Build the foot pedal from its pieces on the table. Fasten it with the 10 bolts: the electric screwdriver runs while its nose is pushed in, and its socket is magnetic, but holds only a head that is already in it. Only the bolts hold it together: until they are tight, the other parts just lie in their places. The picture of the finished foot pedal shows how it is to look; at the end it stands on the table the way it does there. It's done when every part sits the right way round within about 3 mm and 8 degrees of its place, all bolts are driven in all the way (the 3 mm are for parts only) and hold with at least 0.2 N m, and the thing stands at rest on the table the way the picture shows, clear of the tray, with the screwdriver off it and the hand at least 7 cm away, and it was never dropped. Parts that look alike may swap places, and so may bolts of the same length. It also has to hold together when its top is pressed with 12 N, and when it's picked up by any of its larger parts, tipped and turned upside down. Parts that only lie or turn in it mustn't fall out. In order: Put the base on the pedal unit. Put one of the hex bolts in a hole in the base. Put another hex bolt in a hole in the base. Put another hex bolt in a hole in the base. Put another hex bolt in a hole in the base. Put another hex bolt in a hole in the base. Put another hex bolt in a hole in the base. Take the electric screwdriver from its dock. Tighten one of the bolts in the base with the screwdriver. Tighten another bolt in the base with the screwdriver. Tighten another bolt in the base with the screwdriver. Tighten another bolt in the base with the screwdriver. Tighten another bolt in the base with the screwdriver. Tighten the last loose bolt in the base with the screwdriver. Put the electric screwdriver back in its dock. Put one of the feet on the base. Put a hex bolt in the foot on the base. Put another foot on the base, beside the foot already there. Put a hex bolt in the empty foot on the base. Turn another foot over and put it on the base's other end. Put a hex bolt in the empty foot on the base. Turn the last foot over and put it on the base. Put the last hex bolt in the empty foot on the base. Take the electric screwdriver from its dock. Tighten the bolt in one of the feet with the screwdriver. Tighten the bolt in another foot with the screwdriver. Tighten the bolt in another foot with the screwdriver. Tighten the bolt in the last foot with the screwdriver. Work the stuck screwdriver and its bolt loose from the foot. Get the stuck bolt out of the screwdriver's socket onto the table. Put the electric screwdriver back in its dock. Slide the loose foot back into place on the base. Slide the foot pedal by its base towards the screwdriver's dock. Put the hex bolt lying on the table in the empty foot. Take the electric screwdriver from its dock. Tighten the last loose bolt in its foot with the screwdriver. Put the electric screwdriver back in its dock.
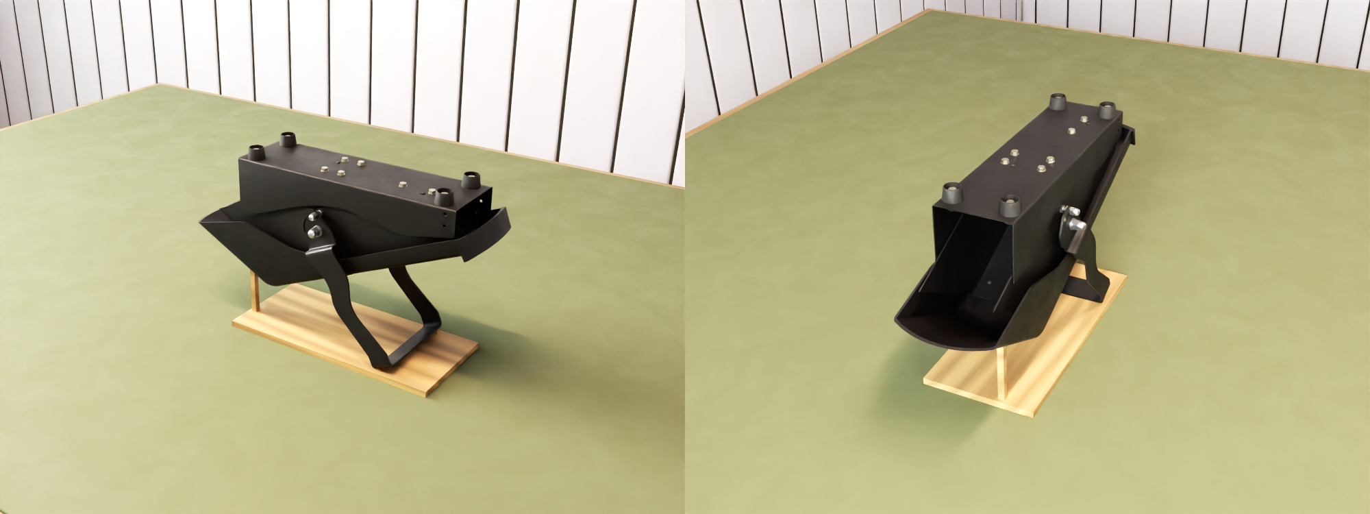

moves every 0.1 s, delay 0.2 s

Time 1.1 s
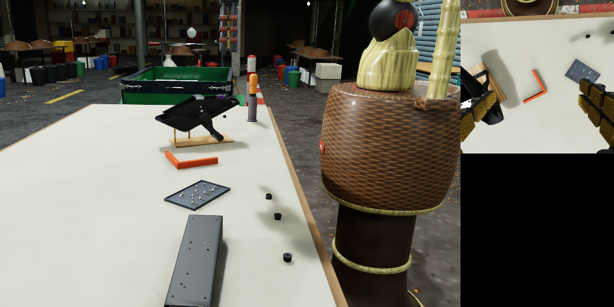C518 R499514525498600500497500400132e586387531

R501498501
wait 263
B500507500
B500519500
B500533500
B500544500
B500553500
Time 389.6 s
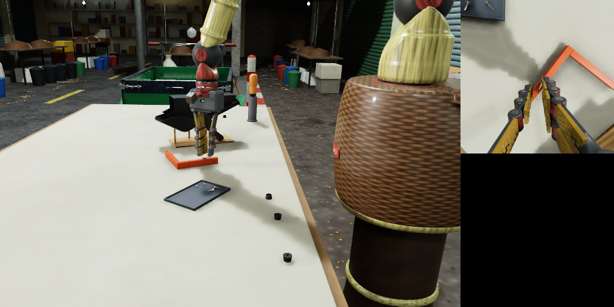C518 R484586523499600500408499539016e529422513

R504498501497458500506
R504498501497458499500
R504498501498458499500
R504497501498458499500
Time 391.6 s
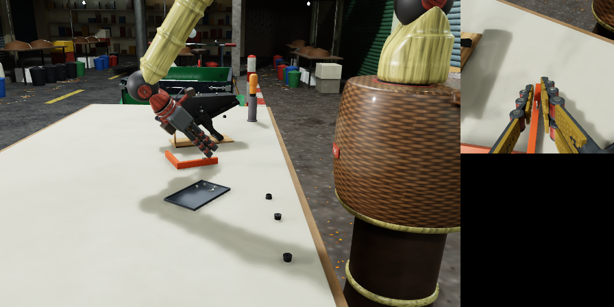C518 R482585527560571537554498416013e508456495

R500503499516500479500
R501503499514500482500
R502503500511500486500
R503501501506500491500
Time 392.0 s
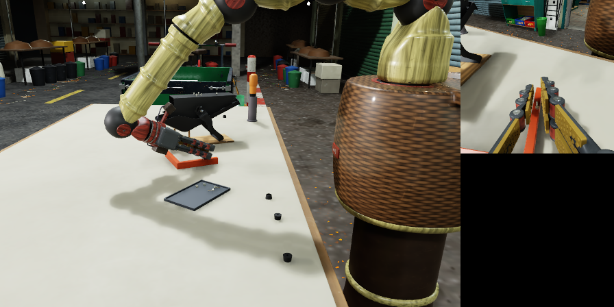C518 R481587527577541549554499416013e503485490

R503500501503500496500
hold
hold
hold
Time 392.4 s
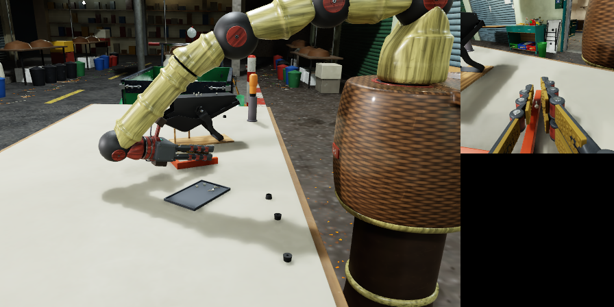C518 R481588526582525552554499416013e504502488

hold
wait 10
R503500501
R503502501
R504503500
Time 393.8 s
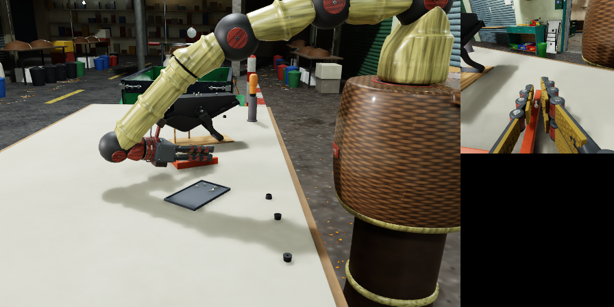C518 R481588526581524553554500416013e504503488

R503502500
R502501501
R502501501
R502500501
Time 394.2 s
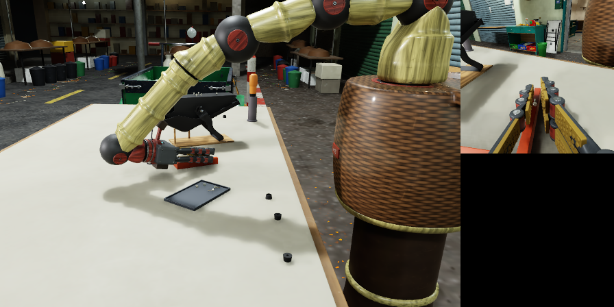C518 R482589526581524553554500416013e505504488

R502500501
hold
hold
hold
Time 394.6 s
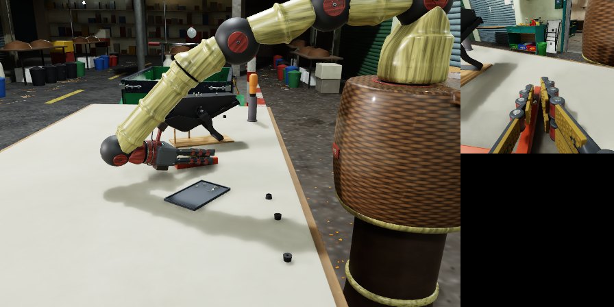C518 R482590526581524553554500416013e505505488

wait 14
R502498501500500500487
hold
hold
hold
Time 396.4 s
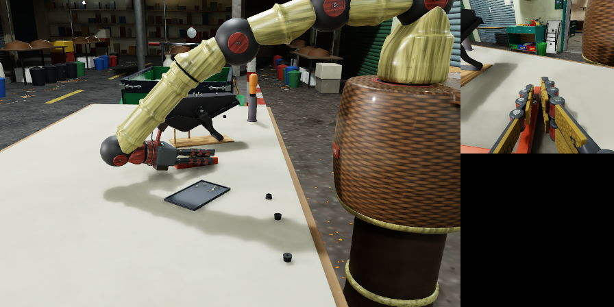C518 R482590526582524553554500416013e505505488

hold
hold
hold
hold
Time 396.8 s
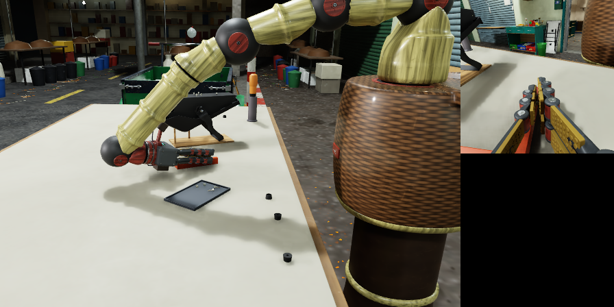C518 R482590526582524552554500416000e505505488

hold
hold
hold
hold
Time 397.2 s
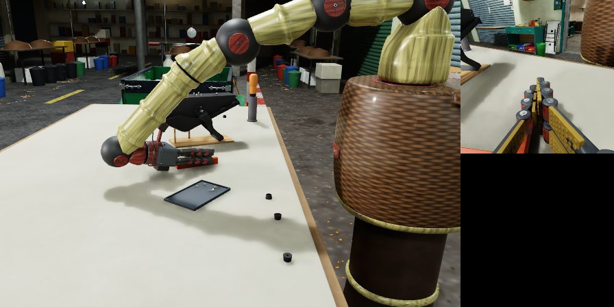C518 R482590525582524552554499416000e505506488

hold
hold
hold
hold
R499498503500499501514
R499498503500499501506
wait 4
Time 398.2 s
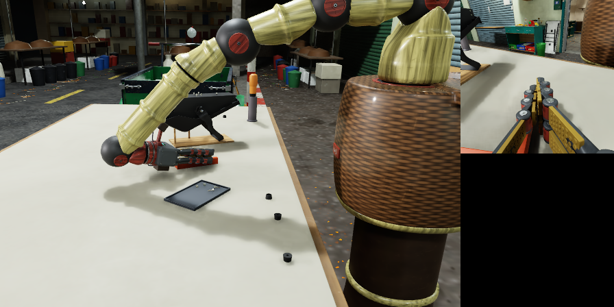C518 R482590526582524552554499416004e505506488

hold
hold
hold
hold
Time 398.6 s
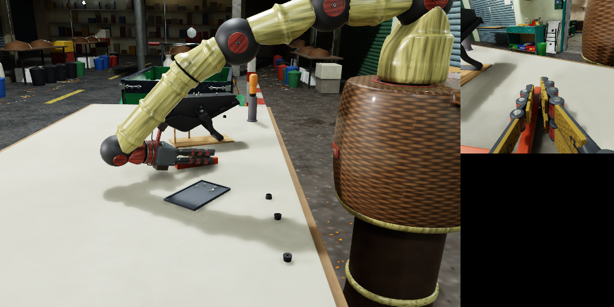C518 R482590526582524552554500416012e505505488

R501498501500500501500
hold
hold
hold
hold
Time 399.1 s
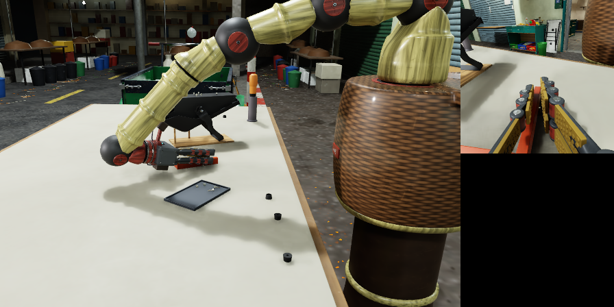C518 R482590526581525553554500416012e505505488

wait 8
R502498500
R503498499
R503497498
hold
hold
R502499501500500500488
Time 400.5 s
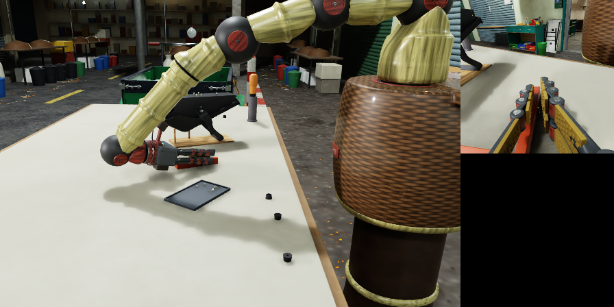C518 R482590526581525553554500416012e505504488

hold
hold
hold
hold
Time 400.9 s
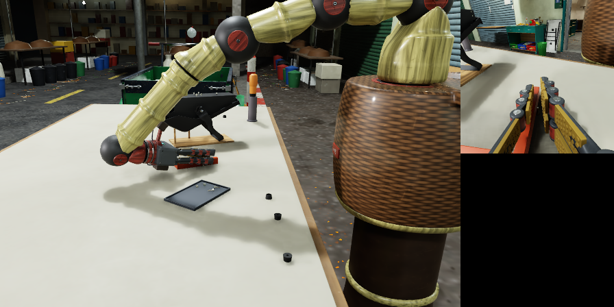C518 R482590525581524553554500416012e505504488

hold
hold
hold
hold
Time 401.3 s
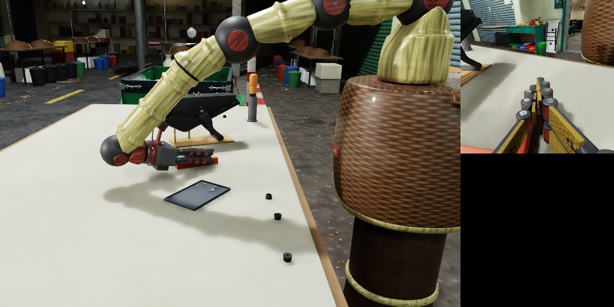C518 R482590525581524553554500416000e505504488

hold
hold
hold
hold
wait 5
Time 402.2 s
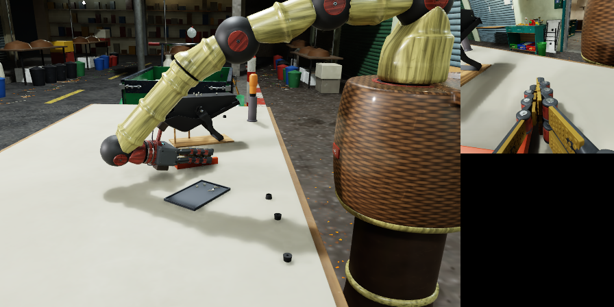C518 R482590525582524552554500416000e505504488

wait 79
R501494501
R501489501499500501500
R499483500497500504500
R498479499495500508514
R495476497492501513510
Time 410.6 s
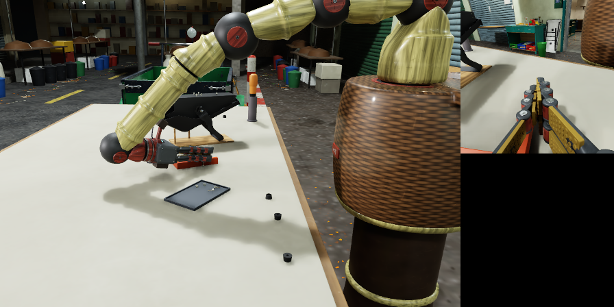C518 R482588525581525552554500416000e504502488

R494476496489501517500
R492476496488502520500
R493477497487502521500
R493478498486503522500
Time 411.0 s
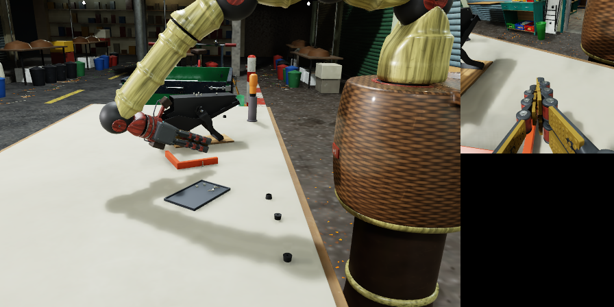C518 R480580524575546548554500416000e503480488

R494478498486503522500
R495479498486504522500
R496480499486504522500
R496480500486504522500
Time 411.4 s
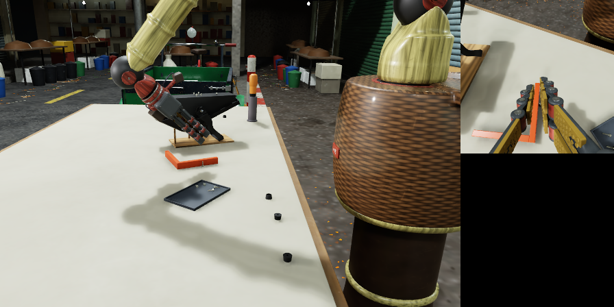C518 R477572523558573535551501414010e509450492

R497481501487505522500
R497482500488506522500
R497484500488506523500
R495486499489507522500
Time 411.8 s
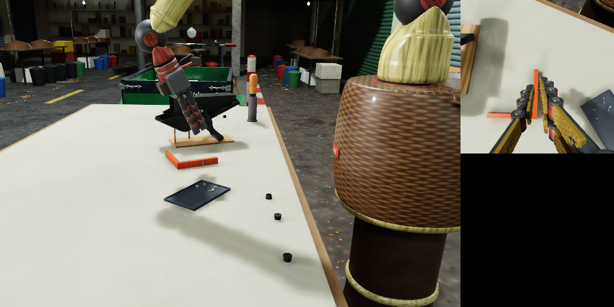C518 R475566522534592518546500411010e521427499

R494488498490508520500
R493491497492508516500
R494494497495507512500
R496497497497505507500
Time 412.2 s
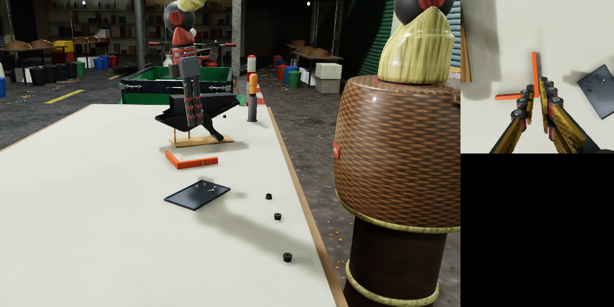C518 R473562522507600502537500407010e533413504

hold
hold
hold
hold
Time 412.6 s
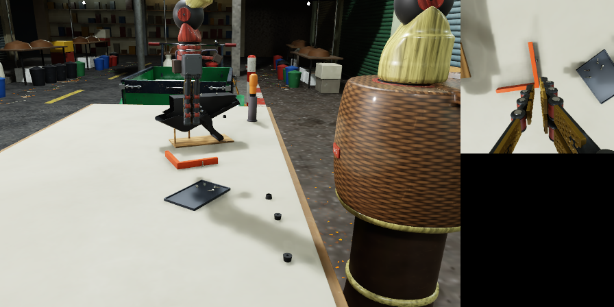C518 R471561521498600498532499405010e537409505

R502499501
R502504500
R501512500e496517500
R501521500e497527500
R501527500e499534500
